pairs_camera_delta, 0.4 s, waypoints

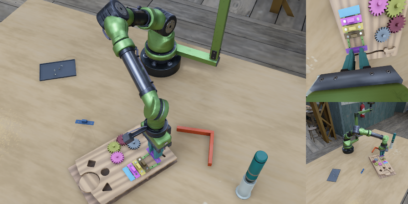R 8 157 1060, 0 63 77, -57 -63 52, 17. Camera 993, 0 -63 -78

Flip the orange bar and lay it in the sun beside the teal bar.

position x=-14 y=+17 z=+5 grip=-17
